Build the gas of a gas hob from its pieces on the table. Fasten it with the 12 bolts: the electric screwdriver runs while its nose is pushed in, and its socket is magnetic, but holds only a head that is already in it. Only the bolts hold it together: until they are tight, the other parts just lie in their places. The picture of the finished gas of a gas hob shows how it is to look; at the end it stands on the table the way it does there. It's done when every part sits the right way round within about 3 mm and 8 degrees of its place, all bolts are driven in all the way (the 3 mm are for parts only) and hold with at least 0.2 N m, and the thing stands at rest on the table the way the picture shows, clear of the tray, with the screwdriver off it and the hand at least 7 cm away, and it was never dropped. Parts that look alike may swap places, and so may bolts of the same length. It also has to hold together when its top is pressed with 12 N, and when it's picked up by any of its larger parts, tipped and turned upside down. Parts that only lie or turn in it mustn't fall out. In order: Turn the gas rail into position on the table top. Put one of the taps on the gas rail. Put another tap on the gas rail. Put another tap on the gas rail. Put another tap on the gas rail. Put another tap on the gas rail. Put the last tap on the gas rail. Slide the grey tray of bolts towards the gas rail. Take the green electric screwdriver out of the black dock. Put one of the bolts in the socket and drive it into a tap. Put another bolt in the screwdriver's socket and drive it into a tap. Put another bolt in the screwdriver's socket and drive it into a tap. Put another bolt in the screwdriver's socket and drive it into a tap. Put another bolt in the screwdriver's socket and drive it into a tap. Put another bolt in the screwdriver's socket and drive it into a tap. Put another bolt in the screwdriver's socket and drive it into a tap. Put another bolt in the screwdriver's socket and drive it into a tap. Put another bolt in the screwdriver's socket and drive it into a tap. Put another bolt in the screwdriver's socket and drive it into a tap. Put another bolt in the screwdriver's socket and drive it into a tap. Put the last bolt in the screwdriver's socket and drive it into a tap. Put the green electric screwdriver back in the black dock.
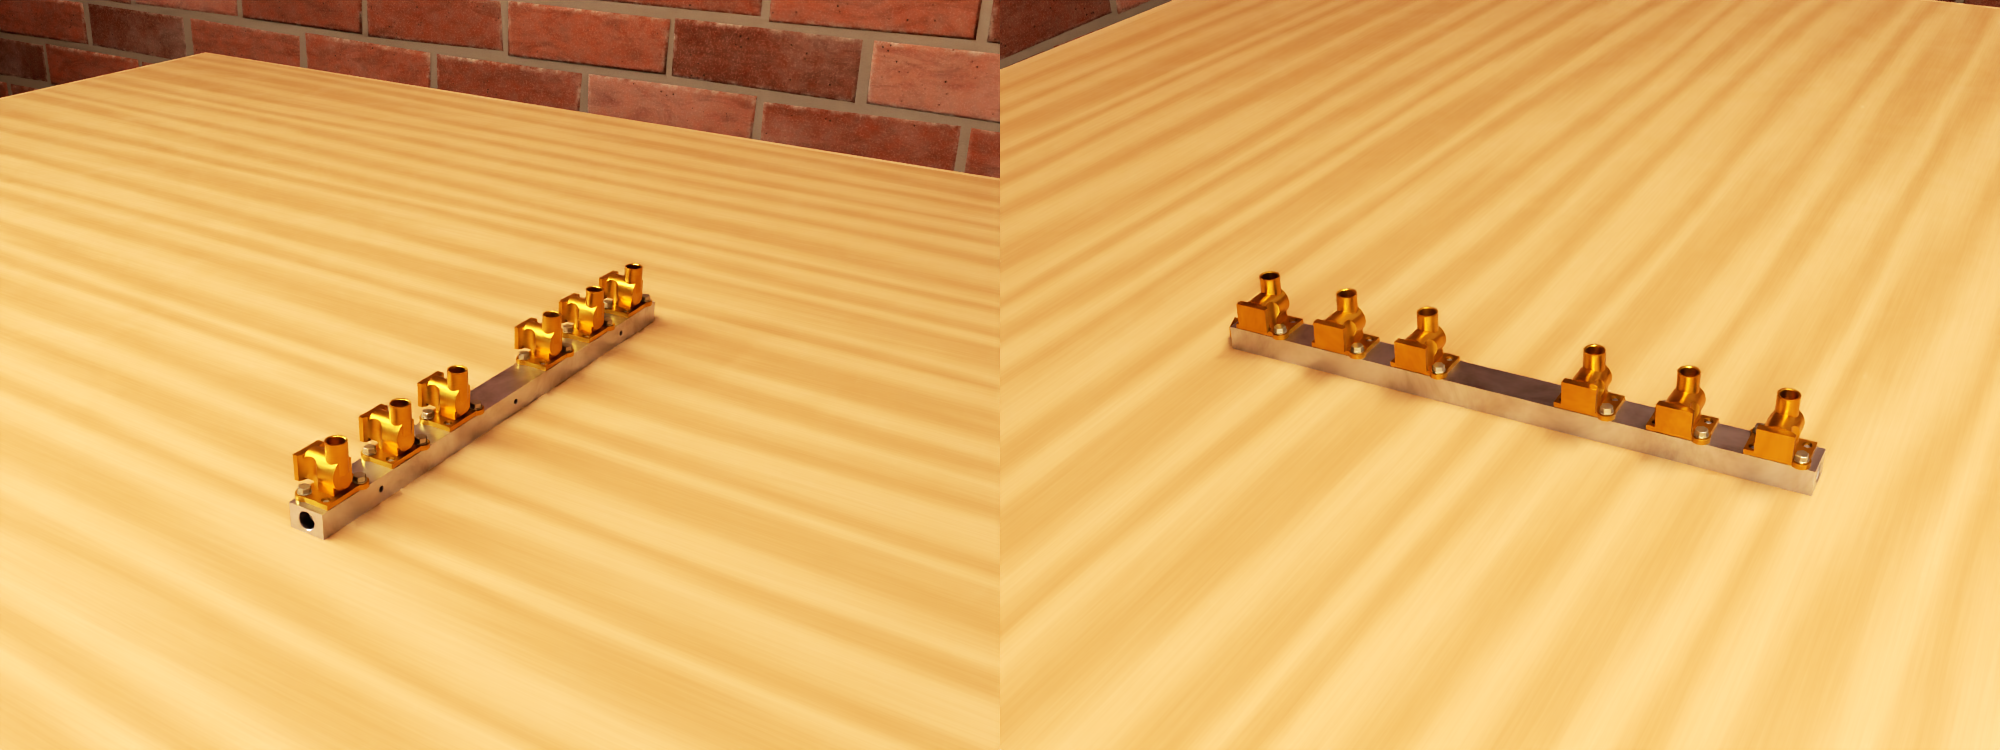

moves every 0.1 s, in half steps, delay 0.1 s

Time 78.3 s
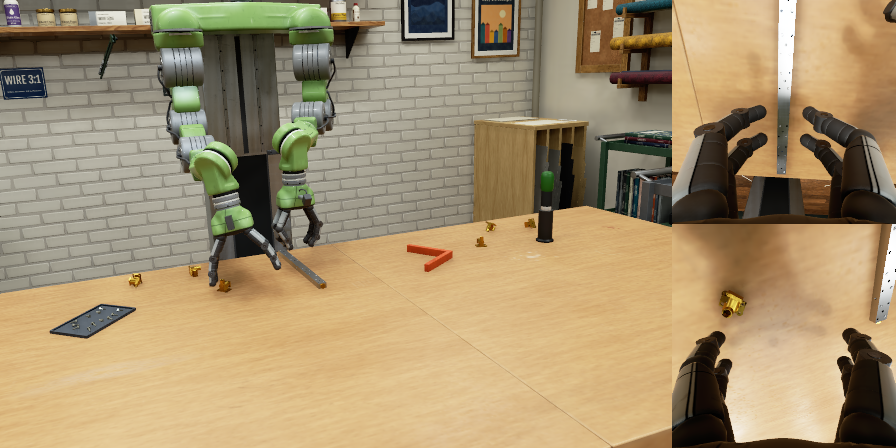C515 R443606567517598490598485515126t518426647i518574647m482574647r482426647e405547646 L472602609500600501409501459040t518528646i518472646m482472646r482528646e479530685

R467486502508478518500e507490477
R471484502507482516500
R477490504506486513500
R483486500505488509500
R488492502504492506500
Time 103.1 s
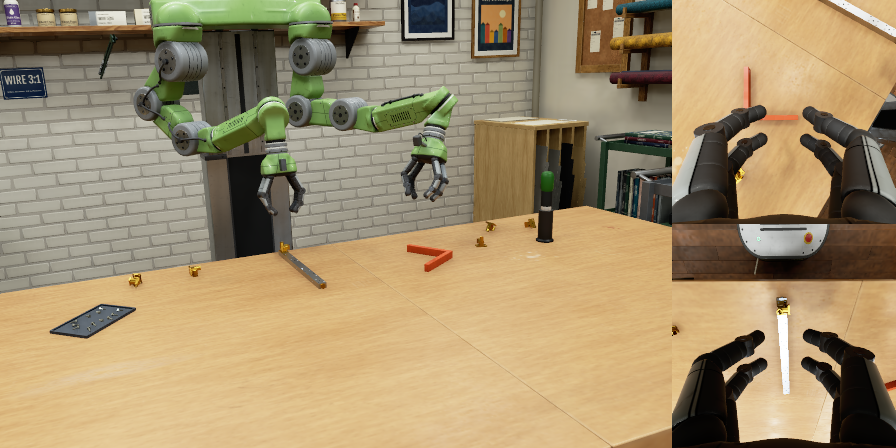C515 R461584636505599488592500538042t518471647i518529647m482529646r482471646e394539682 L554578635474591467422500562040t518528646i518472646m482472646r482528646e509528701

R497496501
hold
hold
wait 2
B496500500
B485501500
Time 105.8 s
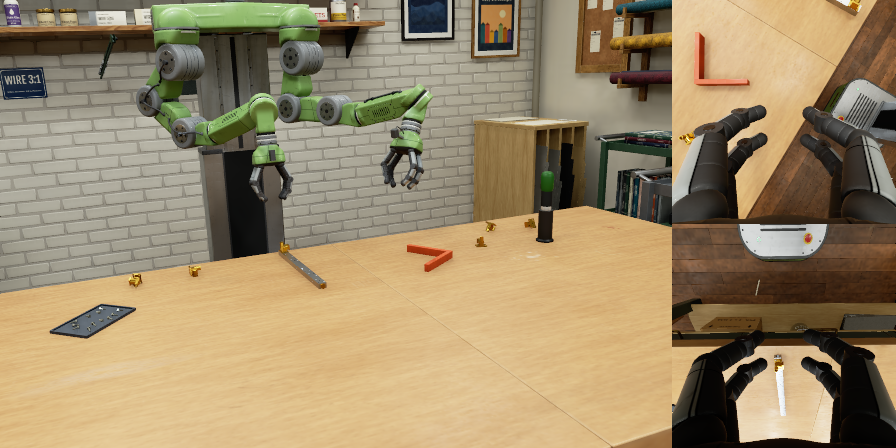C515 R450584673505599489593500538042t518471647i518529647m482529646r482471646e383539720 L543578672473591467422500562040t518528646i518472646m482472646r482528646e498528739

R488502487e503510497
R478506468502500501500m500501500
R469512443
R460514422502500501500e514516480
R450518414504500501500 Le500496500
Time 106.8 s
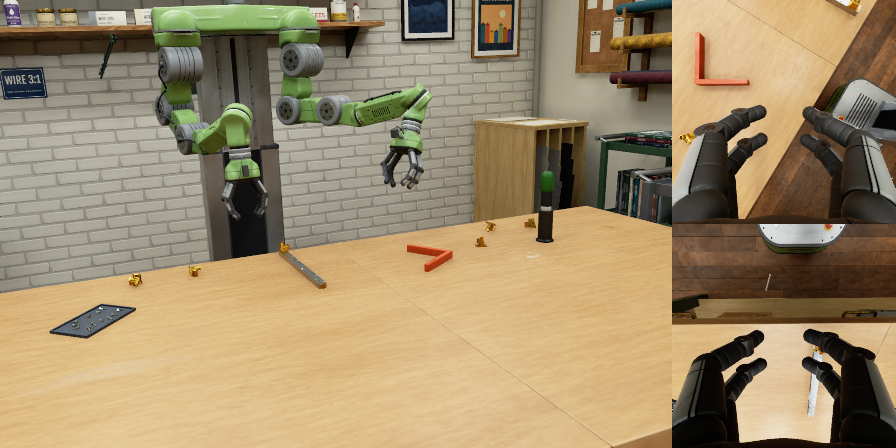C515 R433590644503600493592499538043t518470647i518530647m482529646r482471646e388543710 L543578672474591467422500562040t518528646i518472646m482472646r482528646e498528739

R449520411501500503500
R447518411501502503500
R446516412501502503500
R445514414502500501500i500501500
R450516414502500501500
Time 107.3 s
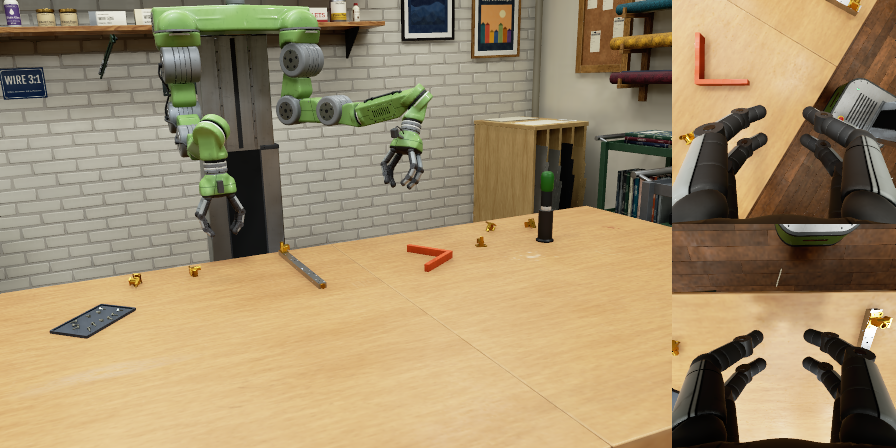C515 R419596618501600497593500538044t518470647i518530647m482530646r482470646e391542689 L543578672474591467422500562040t518528646i518472646m482472646r482528646e498528739

R456516416501500503500
R460516426
R465514441499500502500
R472512457
R481506471
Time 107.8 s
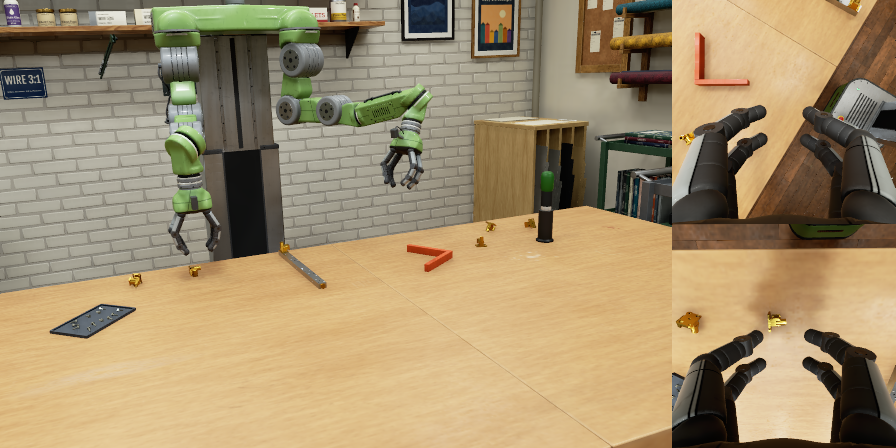C515 R409600600500600500593500538045t518470647i518531647m482530646r482470646e391539675 L543578672474591467422500562040t518528646i518472646m482472646r482528646e498528739

R490502487
hold
hold
hold
hold
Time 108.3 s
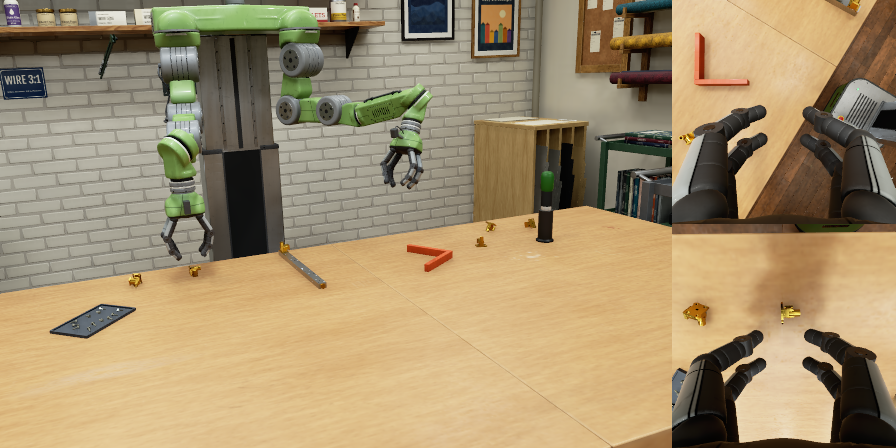C515 R406601596500600499593500538045t518470647i518531647m482530646r482470646e390538672 L543578672474591467422500562040t518528646i518472646m482472646r482528646e498528739

hold
hold
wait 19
R500500504500512500500
R501502509499526502500
R503502514497546503500
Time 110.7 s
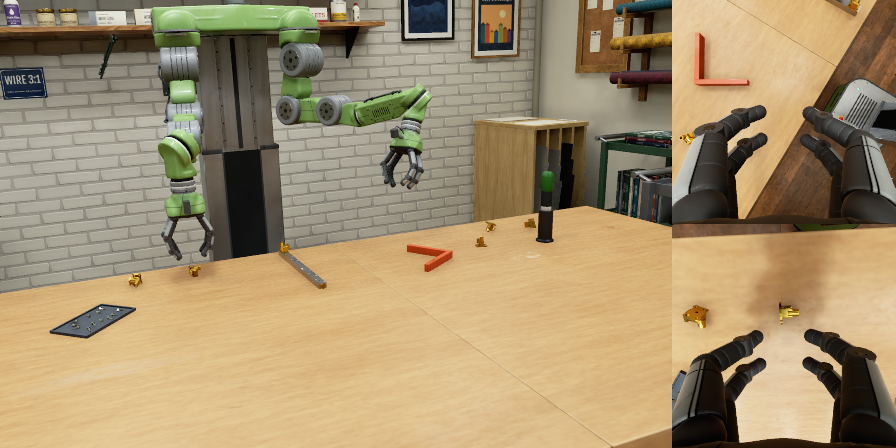C515 R407601596500600499595500532045t518470647i518531647m482530646r482470646e390538672 L543578672474591467422500562040t518528646i518472646m482472646r482528646e498528739

R504502517496564505500
R506504517496576505500
R505508519494580504500
R507508520492582503500
R507506520493584502500
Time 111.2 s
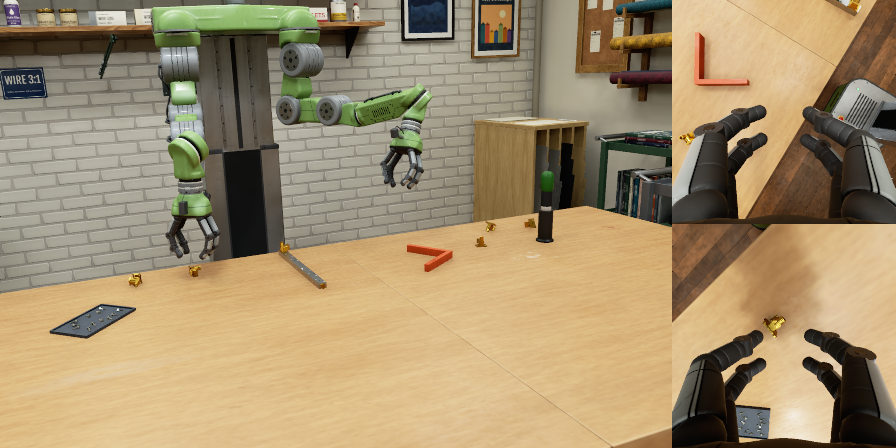C515 R408603601495600497596504471045t518470647i518531647m482530646r482470646e391538677 L543578672474591467422500562040t518528646i518472646m482472646r482528646e498528739

R505504519493582502500
R505506519492578503500
R504506517492568503500
R503504514493558502500
R502504511496542500500
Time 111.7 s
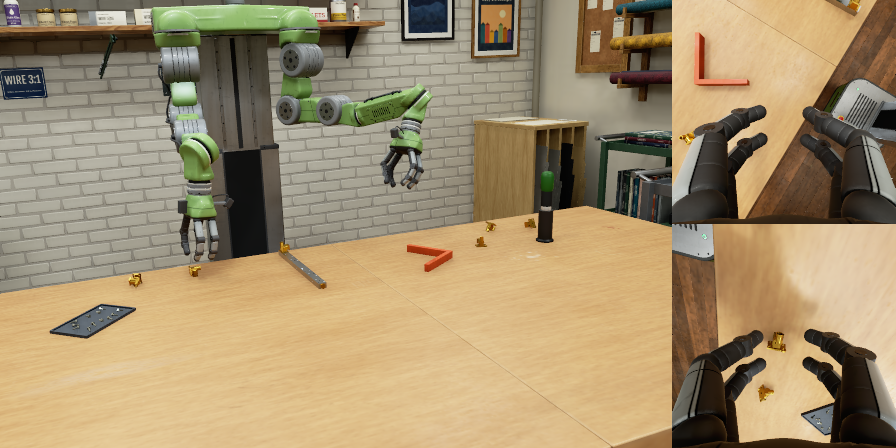C515 R410604605489599495551501414045t518470647i518531647m482530646r482470646e393538682 L543578672474591467422500562040t518528646i518472646m482472646r482528646e498528739

R501502509498528499500
R499502504498514499500
R499500502
hold
hold
hold
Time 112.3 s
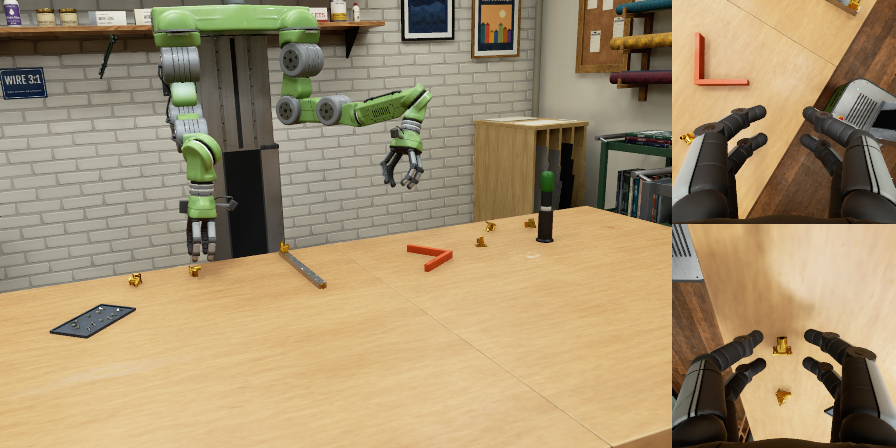C515 R410605606489599495540500408045t518470647i518531647m482530646r482470646e393538683 L543578672474591467422500562040t518528646i518472646m482472646r482528646e498528739

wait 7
Rt500501500i500499500m500499500r500501500
R497508503t500503499i500495499m500496499r500504499
R497522503t500509498i500488497m500488498r500511498
R497534503t500513497i500481495m500482495r500518496
R497542503t500516495i500478493m500478493r500522493
R499538504500500500500t500496501i500506502m500506502r500495502
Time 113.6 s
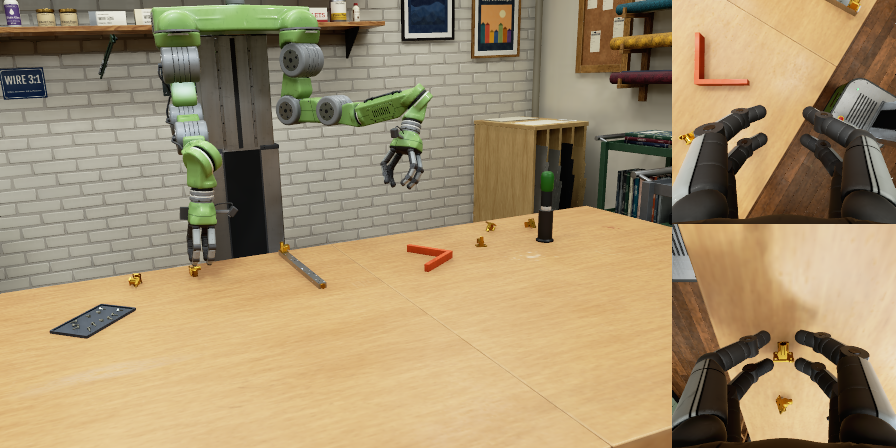C515 R410610606489599495540500408020t518480644i518517643m482517643r482483644e393539682 L543578672474591467422500562040t518528646i518472646m482472646r482528646e498528739

R499526502t500491503
R501516503i500515505r500483506
hold
Rr500497501
hold
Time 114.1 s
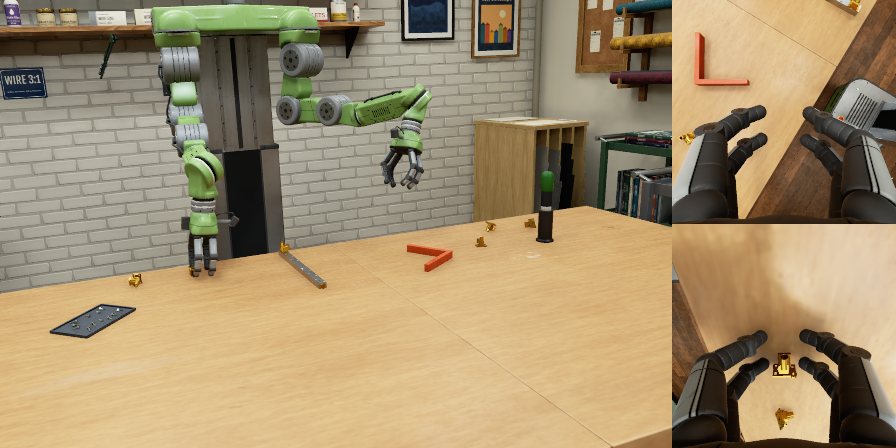C515 R410616607489599496540500408035t518474646i518526647m482525646r482473647e393541682 L543578672474591467422500562040t518528646i518472646m482472646r482528646e498528739

Rr500501500
hold
Rt500504500i500496500m500496500r500505500
Rt500505500i500495500m500495500r500506500
Rt500505500i500495500
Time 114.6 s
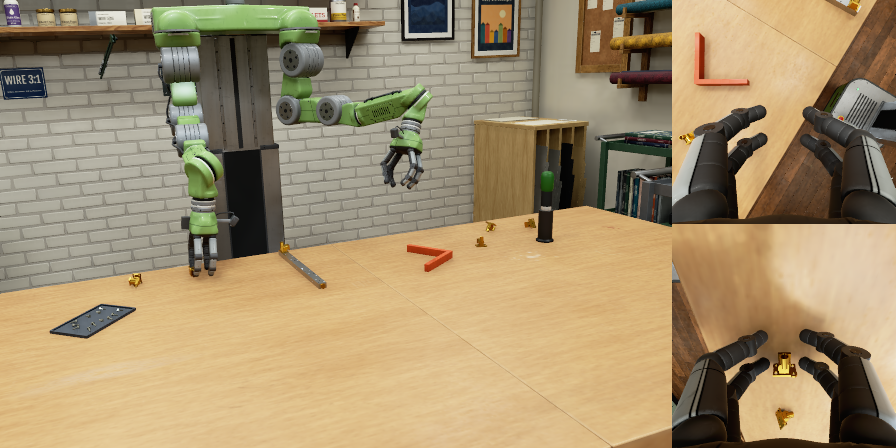C515 R410615607489599495540500408032t518476646i518524647m482524646r482475647e393541682 L543578672474591467422500562040t518528646i518472646m482472646r482528646e498528739

Rt500505500i500495500m500495500r500506500
Rt500505500i500495500m500495500r500506500
Rt500505500i500495500r500506500
Rt500505500i500495500m500495500r500506500
Rt500505500i500495500m500495500r500506500
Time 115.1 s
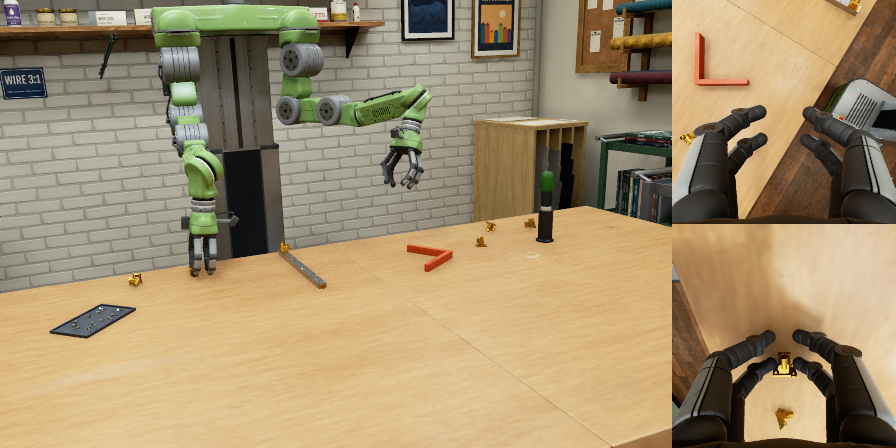C515 R410615607489599495540500408017t518484646i518517647m482517646r482484647e393541682 L543578672474591467422500562040t518528646i518472646m482472646r482528646e498528739

Rt500505500i500495500m500495500r500506500
Rt500505500i500495500m500499500r500501499
Rt500505500i500495500m500501500
Rt500505500i500494500r500500499
Rt500505500i500494500
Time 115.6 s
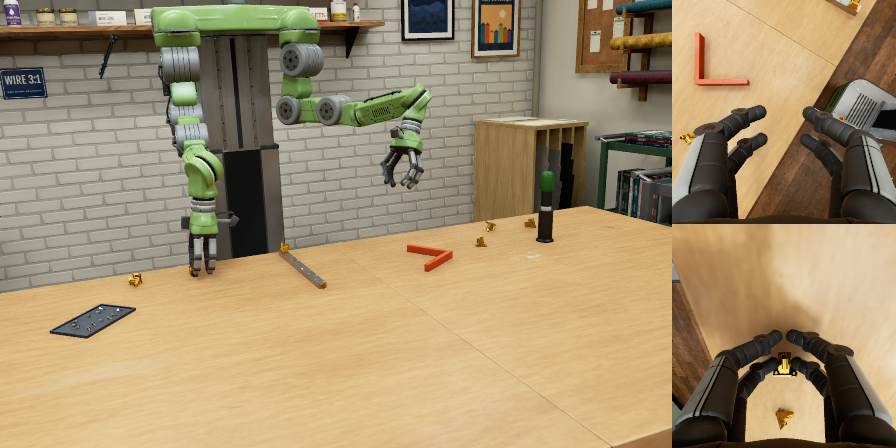C515 R410615607489599495540500408000t518493646i518509647m482516647r482486647e393541682 L543578672474591467422500562040t518528646i518472646m482472646r482528646e498528739

Rt500501500i500498499m500497499r500503499
Rt500504497i500492495m500489496r500510496
Rt500510494i500484491m500481492r500518492
Rt500515491i500477487m500475488r500525488
Ri500479488
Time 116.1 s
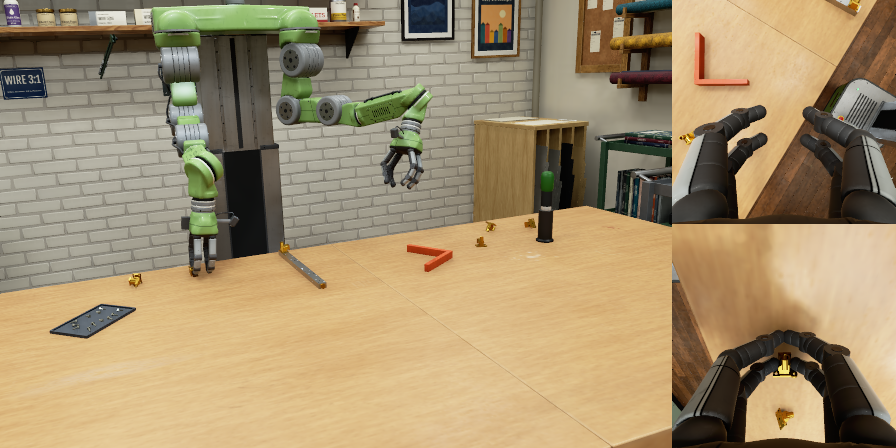C515 R410616607489599495540500408000t518495645i518506645m482514646r482487646e393541682 L543578672474591467422500562040t518528646i518472646m482472646r482528646e498528739

Ri500479488
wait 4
R499486502
R499468502
R497454501497506490500
R492448503494512476500
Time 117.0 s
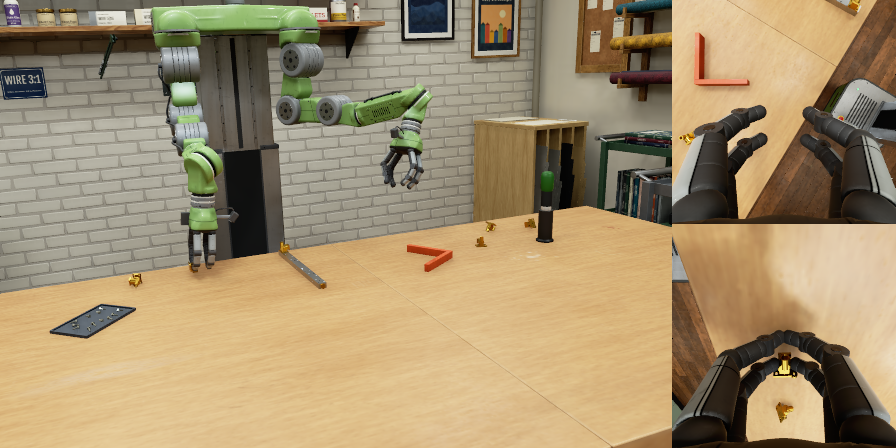C515 R410611607489599495540500408000t518495645i518505645m482514646r482488646e393540683 L543578672474591467422500562040t518528646i518472646m482472646r482528646e498528739

R491460507491520458500
R492480510487530439500e451526554
R494494510485534428500
R494498510487534422500
R494496509490534421500
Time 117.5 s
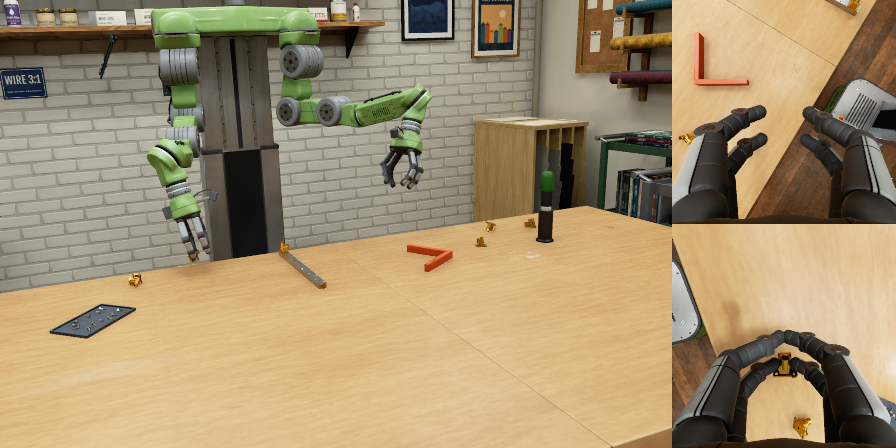C515 R410605608534592482511477403000t518495645i518505645m482514646r482488646e383544695 L543578672474591467422500562040t518528646i518472646m482472646r482528646e498528739

R494500510495530419500
R496500511500526418500
R498502510502522417500
R499504508503520420500
R497506507505516427500
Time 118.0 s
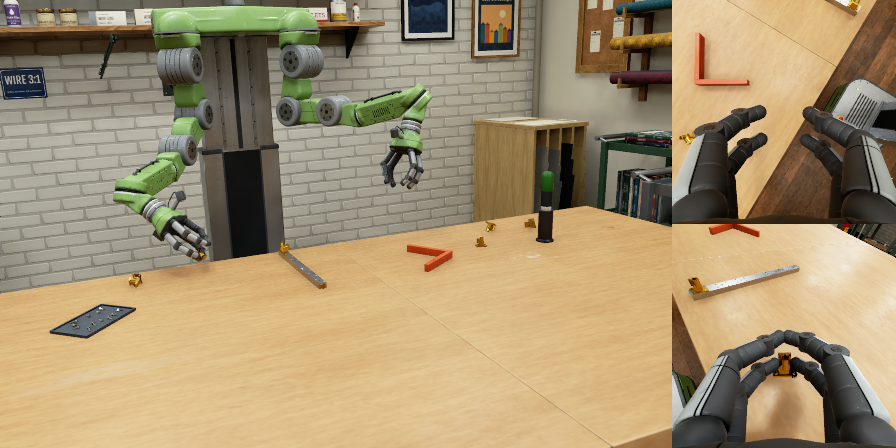C515 R411603610581549467472483406000t518495645i518505645m482514646r482488646e376551703 L543578672474591467422500562040t518528646i518472646m482472646r482528646e498528739

R496512505503512443500
R498520506503508460500
R500528506502504477500
R500532504
R499532502499502497500
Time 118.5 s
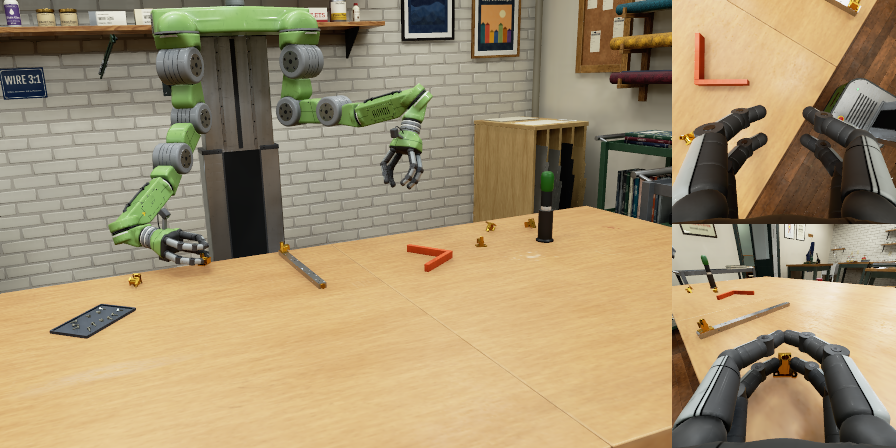C515 R411608611591516461461499408000t518495645i518505645m482514646r482488646e372557698 L543578672474591467422500562040t518528646i518472646m482472646r482528646e498528739

R497526501
R497518503
hold
Rt500509495i500485491m500481491r500518491
Rt500495499i500501498m500496497r500503497
